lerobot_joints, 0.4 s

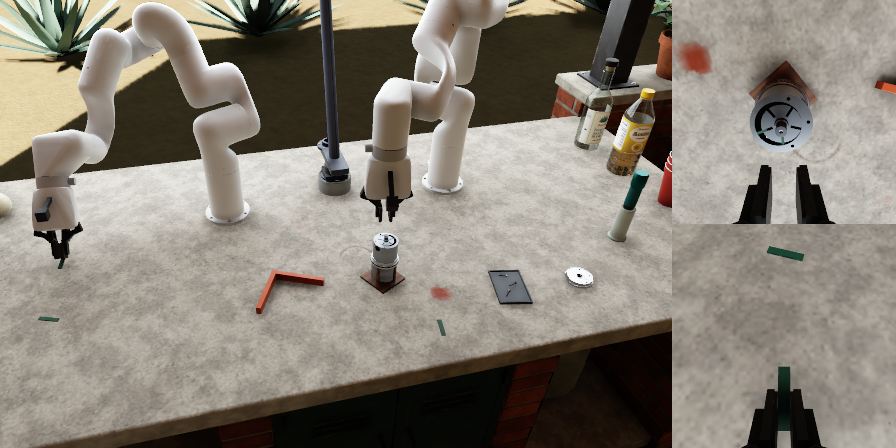R joints 25 -35 -112 141 15 24 -102, 190 -749 54, 61 -3 -79, -6 -100 0, 9. L joints 40 0 2 123 -1 57 31, 400 23 191, 1 1 -100, -21 -98 -1, 17. Camera 1367 -335 930, -77 19 -61, 24 97 0
{"right_j1.pos": 25.1, "right_j2.pos": -34.7, "right_j3.pos": -112.3, "right_j4.pos": 141.0, "right_j5.pos": 14.7, "right_j6.pos": 24.0, "right_j7.pos": -102.1, "right_grip.pos": 10, "left_j1.pos": 40.2, "left_j2.pos": 0.2, "left_j3.pos": 2.1, "left_j4.pos": 123.2, "left_j5.pos": -0.6, "left_j6.pos": 56.7, "left_j7.pos": 30.6, "left_grip.pos": 19}

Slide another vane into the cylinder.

{"right_j1.pos": 11.3, "right_j2.pos": -34.6, "right_j3.pos": -99.6, "right_j4.pos": 146.4, "right_j5.pos": 15.0, "right_j6.pos": 37.5, "right_j7.pos": -109.4, "right_grip.pos": 0, "left_j1.pos": 41.0, "left_j2.pos": -2.1, "left_j3.pos": 3.3, "left_j4.pos": 125.0, "left_j5.pos": -3.9, "left_j6.pos": 54.4, "left_j7.pos": 15.2, "left_grip.pos": 19}
